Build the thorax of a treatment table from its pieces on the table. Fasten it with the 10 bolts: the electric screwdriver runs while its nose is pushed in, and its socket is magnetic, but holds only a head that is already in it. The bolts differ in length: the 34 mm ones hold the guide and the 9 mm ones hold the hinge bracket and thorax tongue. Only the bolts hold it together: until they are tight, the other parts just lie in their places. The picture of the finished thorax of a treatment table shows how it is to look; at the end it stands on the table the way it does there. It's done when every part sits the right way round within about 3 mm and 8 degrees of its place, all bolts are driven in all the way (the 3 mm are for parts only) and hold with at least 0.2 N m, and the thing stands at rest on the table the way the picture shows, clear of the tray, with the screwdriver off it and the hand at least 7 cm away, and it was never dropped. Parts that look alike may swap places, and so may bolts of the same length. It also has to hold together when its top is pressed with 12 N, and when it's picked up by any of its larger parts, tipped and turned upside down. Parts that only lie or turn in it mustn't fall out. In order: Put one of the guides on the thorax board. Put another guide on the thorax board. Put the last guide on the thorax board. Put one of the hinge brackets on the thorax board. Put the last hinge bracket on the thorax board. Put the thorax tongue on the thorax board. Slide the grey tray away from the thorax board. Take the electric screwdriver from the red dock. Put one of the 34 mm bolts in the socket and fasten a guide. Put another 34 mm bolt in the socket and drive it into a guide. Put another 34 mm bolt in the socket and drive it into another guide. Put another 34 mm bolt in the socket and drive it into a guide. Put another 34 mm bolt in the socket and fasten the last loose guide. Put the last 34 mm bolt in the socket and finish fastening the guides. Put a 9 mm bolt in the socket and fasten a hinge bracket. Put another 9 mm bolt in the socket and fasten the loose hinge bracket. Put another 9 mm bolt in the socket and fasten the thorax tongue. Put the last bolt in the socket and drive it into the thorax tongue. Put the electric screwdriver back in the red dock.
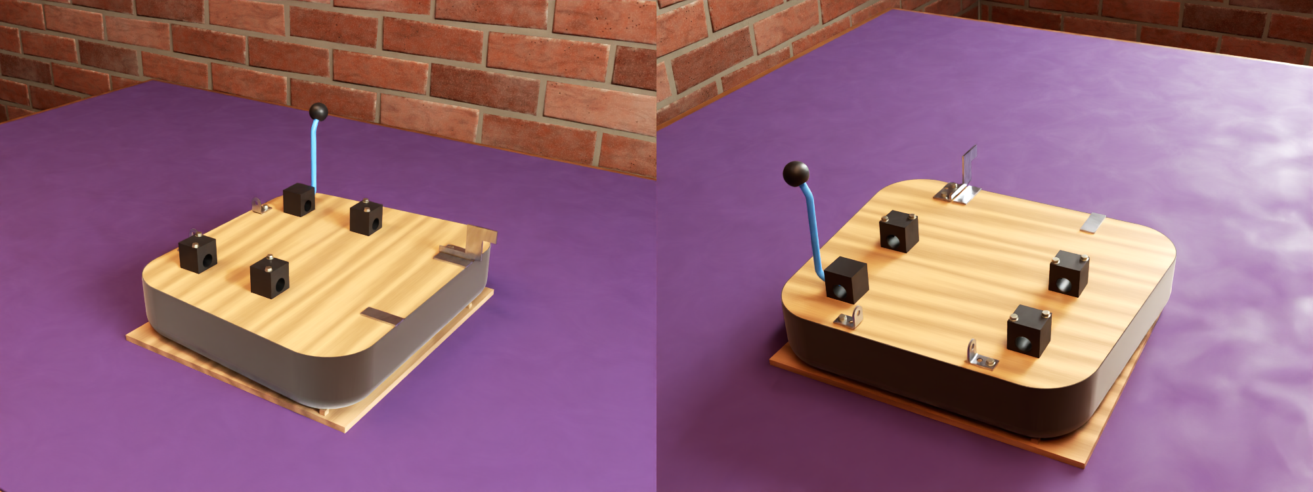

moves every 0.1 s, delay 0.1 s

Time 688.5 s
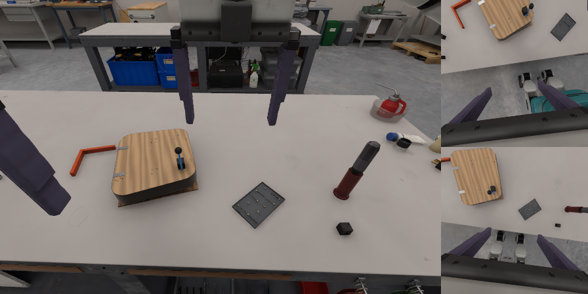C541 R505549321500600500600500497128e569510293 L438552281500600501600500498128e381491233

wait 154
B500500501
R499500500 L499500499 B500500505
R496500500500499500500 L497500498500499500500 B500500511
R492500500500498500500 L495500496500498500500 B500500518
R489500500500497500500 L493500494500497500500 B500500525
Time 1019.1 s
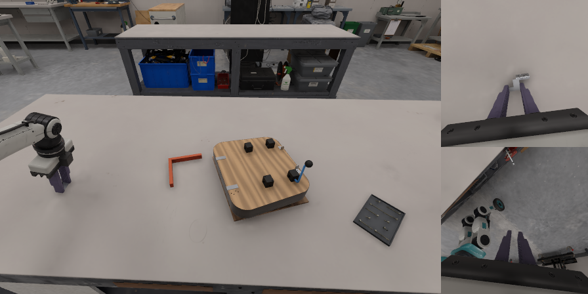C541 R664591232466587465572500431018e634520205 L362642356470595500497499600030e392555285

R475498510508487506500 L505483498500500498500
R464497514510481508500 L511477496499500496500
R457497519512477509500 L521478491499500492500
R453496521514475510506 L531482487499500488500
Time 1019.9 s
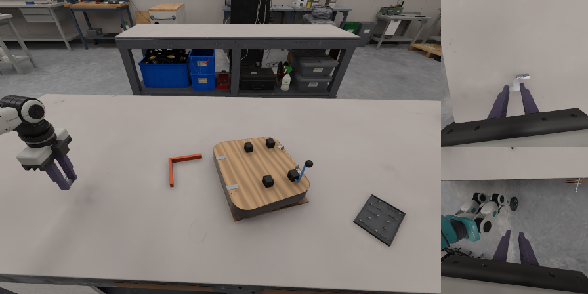C541 R631588247465589472593535493030e630517196 L384627347497600499498501600030e379547273

R452494521515474510500 L547484483499500481500
R453494520515474509506 L547483483499501481500
R453495519514474508500 L547485483499501481500
R453494519514474508506 L547486483499500481500
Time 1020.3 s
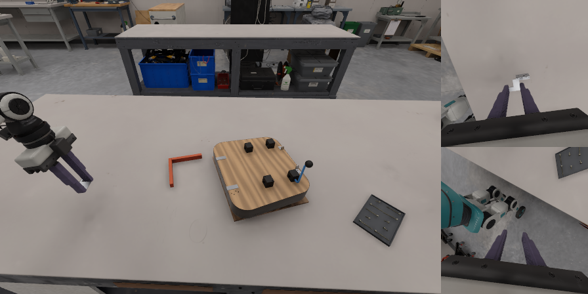C541 R609586256464590476582543538042e632521198 L405620340524597499499502600030e375547266

R454494519515474508500 L546485482499500482500
R454494519515473508508 L546483481499500482500
R454493520514473508500 L547483480499501481500
R454493521514474507500 L547482481500501481500
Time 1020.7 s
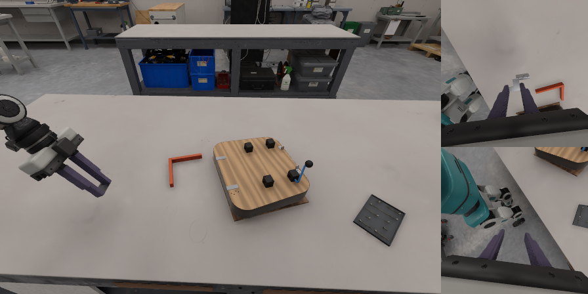C541 R589583265463591481553538576056e636530208 L425613331549587498500503600030e371548260

R454495520514474507500 L546481483500500481500
R454495520514474506500 L545481483499500481500
R452495521515474506500 L546482482499500481500
R451495520515474506500 L546482481500500481500e497502492
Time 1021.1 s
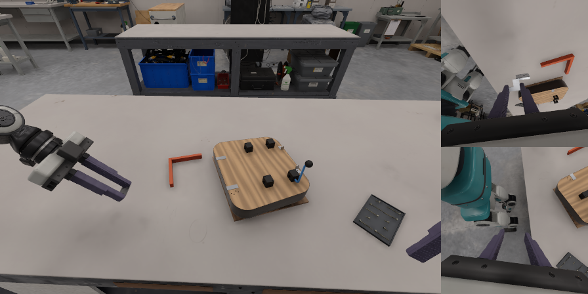C541 R568580274462591485514522597056e638543231 L446605323571570497501503600030e369550256

R451494519515474505500 L543481481500500482500
R451494519515474505500e478519561 L541481482500500482500
R452496519514473505500 L541481481500501482500
R453496520515473504500 L540480481500500482500
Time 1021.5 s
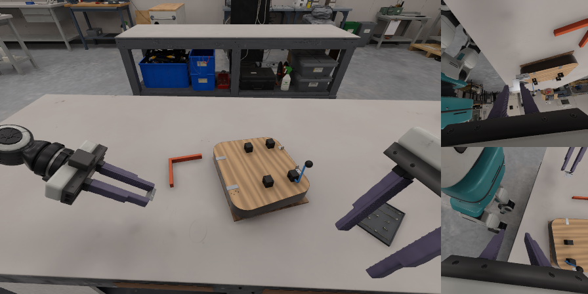C541 R546577282461591490472499596056e628552259 L465596315587549497503502600030e368552253

R454496520515474504500 L537482485500500483500
R454495519515474504500 L531486489500500486500
R453494520515474503500 L521491493500500492500e502504504
R452494521515474503500 L511495496500500496500
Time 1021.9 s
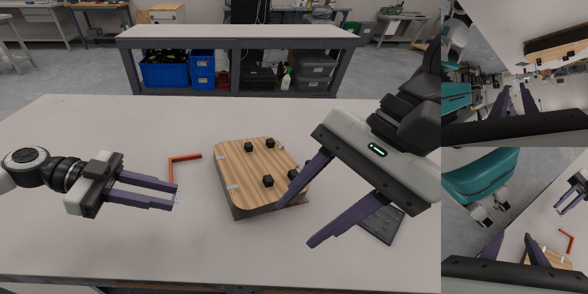C541 R525575291460591493437477574056e610554280 L481588308596528496503502600030e369555253

R452495522516474503500
R453497522516474502500
R455498520515475502500
R458501517514477502500
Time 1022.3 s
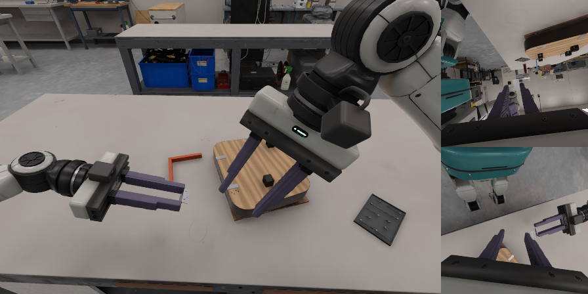C541 R503573300459591498414463535056e591552293 L482587308597526497503502600030e369555254

R463505514512481501500
R470508512509486501500
R479513508505492501500
R487515505503497501500
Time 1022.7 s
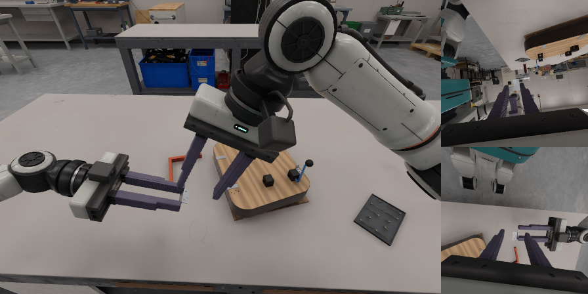C541 R488575305459591501409459505056e580553296 L482587308597526496503502600030e369555254

R493512502
R497506501e501501499
R500503500500500500500
hold
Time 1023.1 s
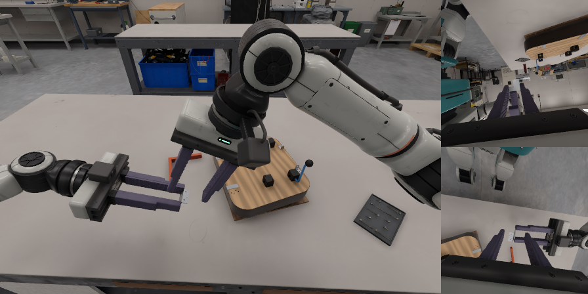C541 R485580306458591502409458503056e579554296 L482588308597526496503501600030e369555254

hold
hold
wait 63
R499500500500500500495
R498501501500500499500
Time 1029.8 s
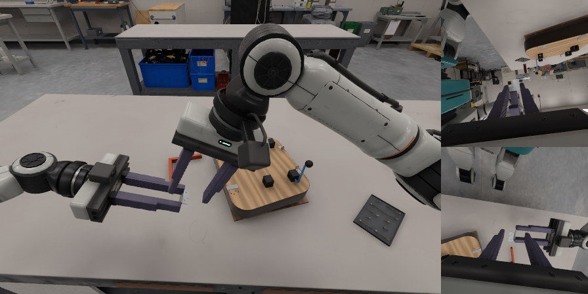C541 R485580306458591502409458503056e579555296 L482588308597526496503502600030e369555254

R497502502499500496475
R494505504499500493500
R492508504500500490460
R491510504500500490472
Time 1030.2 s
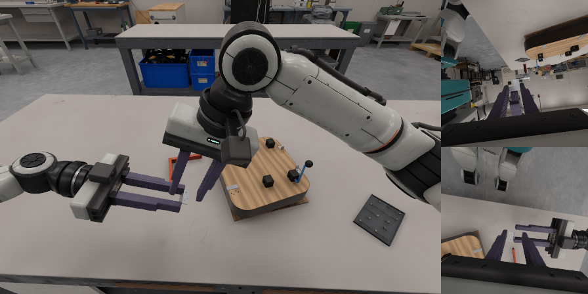C541 R483582307468595501405468503020e572551298 L482588308597526496503502600030e369555254

R492511504500500491500
R495512503500500494500
R497511502
R498508500
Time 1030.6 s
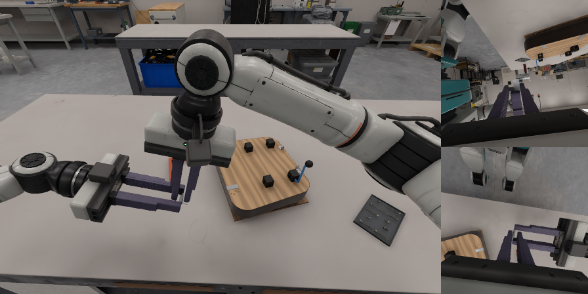C541 R480588309477597500403477503013e565550299 L482588308597526496503502600030e369555254

R499505499500500500500
R499503499
hold
hold
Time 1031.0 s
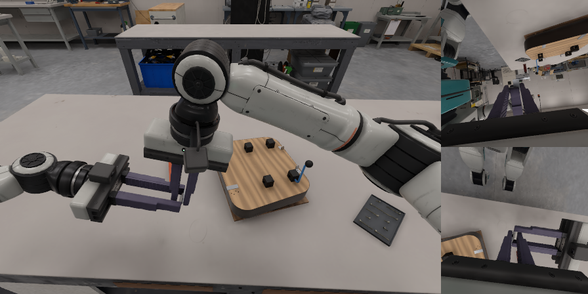C541 R479589308477597500403477503013e565551299 L482588308597526496503502600030e369555254

R500500500500500500487
hold
hold
hold
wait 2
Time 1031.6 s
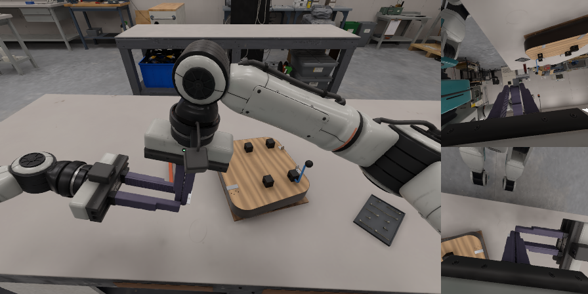C541 R480589309477597500403477503001e565551299 L482588308597526496503501600030e369555254

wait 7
L501501500500500500514
L501501500500500500510
hold
hold
L501500500
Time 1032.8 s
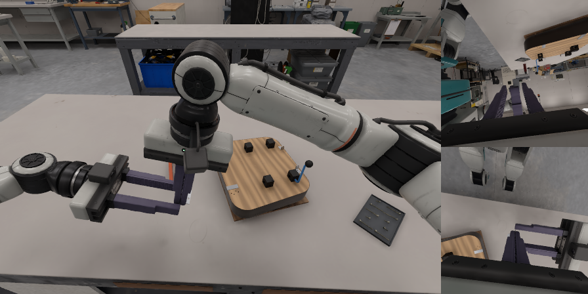C541 R479589308477597500403477503001e565551299 L482588308597526496503501600042e369555254

hold
hold
L499499500
L495498500
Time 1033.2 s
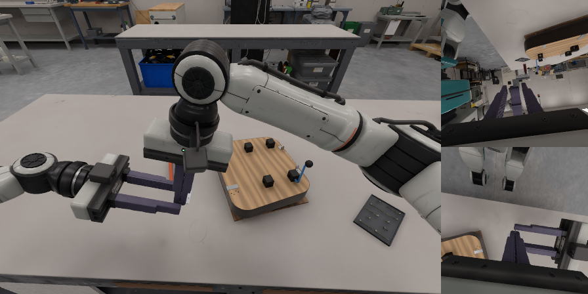C541 R479589308477597500403477503001e565551299 L482588308597526496503501600040e369555254

L490497500
L486497501
L484497501
L486498501
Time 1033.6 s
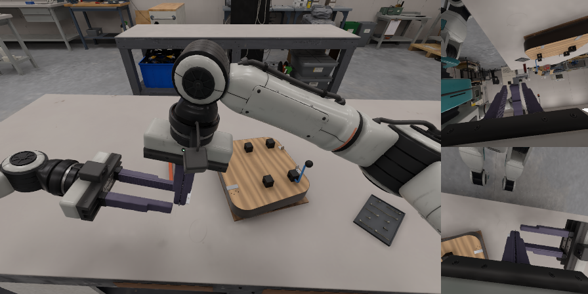C541 R479589308477597500403477503001e565551299 L476587308597526497503501600040e368554251

L491498500
hold
L499499500
hold
L500500500
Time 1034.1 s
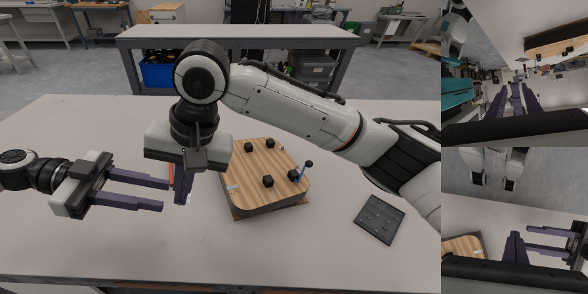C541 R479589308477597500403477503001e565551299 L474586308597526496503501600040e367553250

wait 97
R500500501500501500500 L499500500
R502502503499503500500 L497500502502500502500
R504504505498506499500 L494500505504499505500
R509508510497514497500 L488499509508499510500
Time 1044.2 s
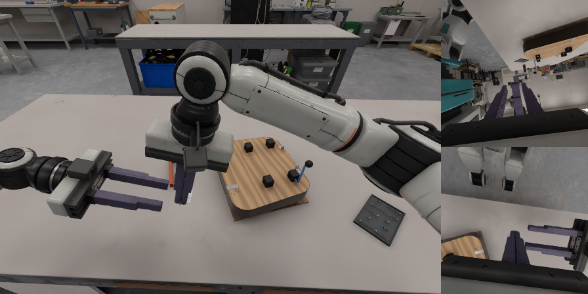C541 R480590310477597500403477509001e565551299 L473586309596529498503499600040e367552249

R514512515496522496500 L480500513512499516500
R519515519495528495500 L474500518516499521500
R521517522495531494500 L470500521518499524500
R521517524495532494500 L468499522518500526500
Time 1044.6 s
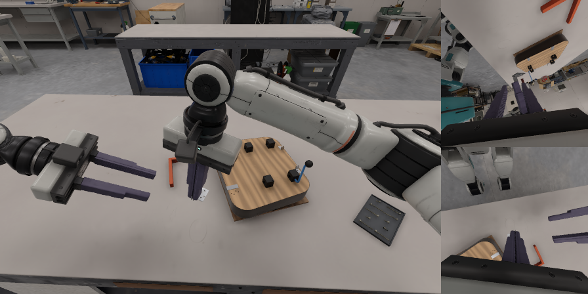C541 R488596318485599500413487548001e567553298 L462586317583556509505477597040e366546247

R521516523496532495500 L467498523518501527500
R521516522497532494500 L466498524517502527500
R521516521498531494500 L466498523516502527500
R519517520499529495500 L464496524516502528500
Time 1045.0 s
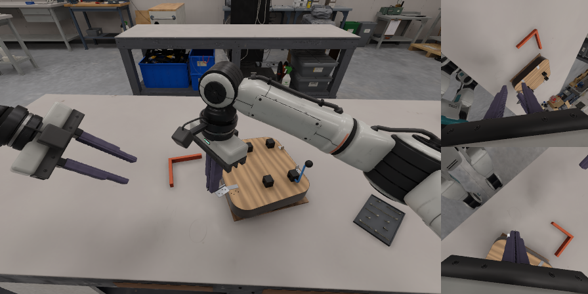C541 R498604328493600500446497584001e568555298 L446586327555580526521457588040e366543249

R516518518499526495500 L464495524516503528500
R511519513499518496500e499502500 L464495524515503529500
R505518507500510498500 L465496522514503529500e504494512
R502512503 L468495519512503527500
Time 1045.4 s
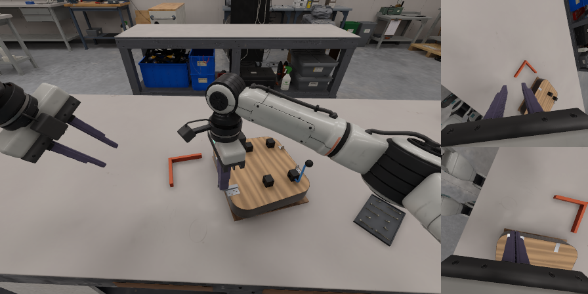C541 R503612334499600499472500596001e568556297 L430583338519588544546453575040e368541254

R501507501501501500500 L472493515510502524500
L481496510507501516500
R500500500500500500500 L489498507504501509500
hold
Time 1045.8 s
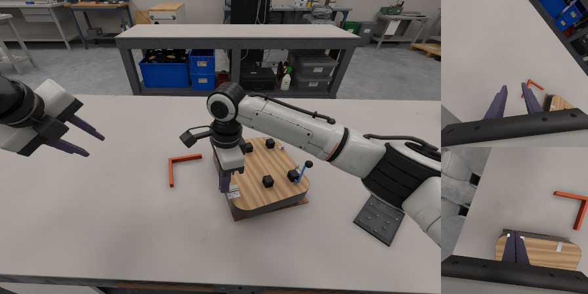C541 R503614334499600500474500596001e569557297 L420582343498585553559458569040e369541256

L499500501500500501500
L500500500
hold
hold
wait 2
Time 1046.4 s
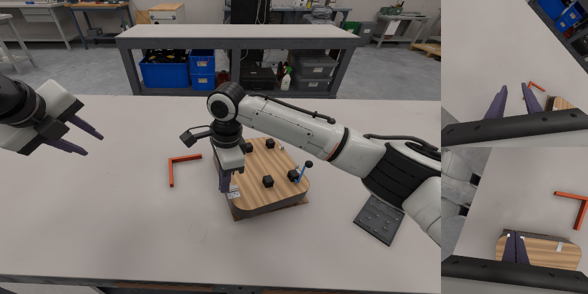C541 R503614334499600500473500596001e568557297 L420582343497585553560459569040e369541257

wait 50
R500501502
R500502504
R501504507
R502505510
R503507510
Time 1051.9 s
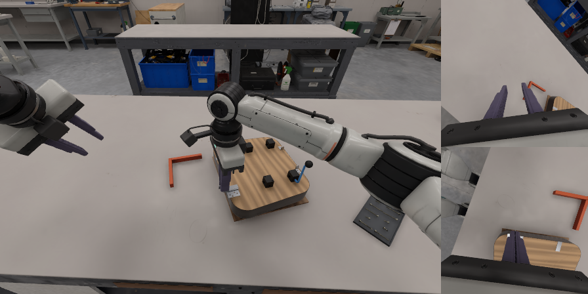C541 R504615337499600500474500596001e567557297 L420582343497585553560459569040e369541257

R502509509
R501508505
R501506502
R500504501
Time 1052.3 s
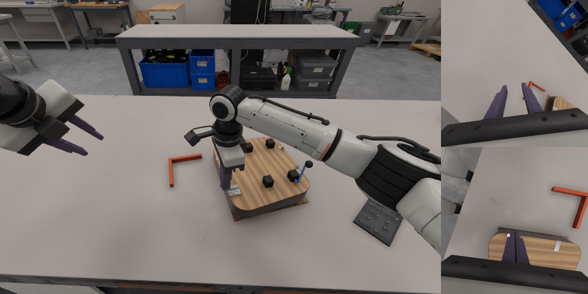C541 R504619340499600500473500596001e566558297 L420582343497585553560459569040e369541257

R500504501
R500505501
R501506501
hold
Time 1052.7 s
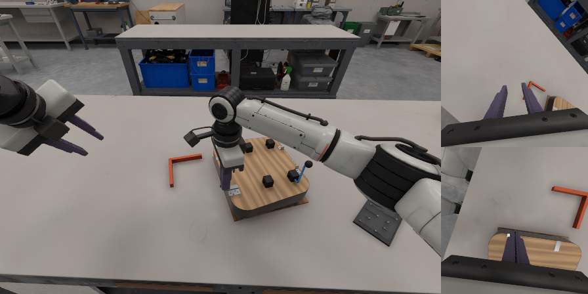C541 R504619340499600500474500596001e566558298 L420582343497585553560459569040e369541257

R501507501
R501507502
hold
hold
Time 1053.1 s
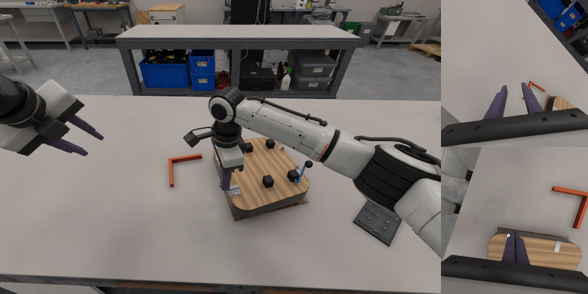C541 R504619340499600500474500596001e566558298 L420582343497585553560459569040e369541257

hold
R501506501
R501505500
R502505500
hold
R503505500
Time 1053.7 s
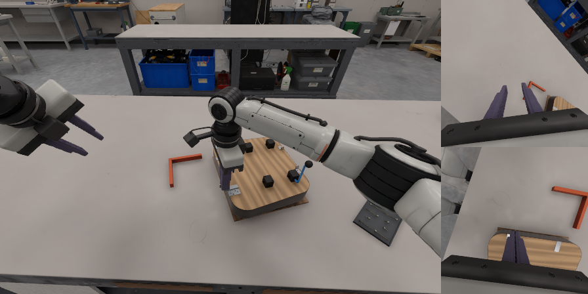C541 R504619340499600500474500596001e566558297 L420582343497585553560459569040e369541257

hold
hold
R502505501
hold
hold
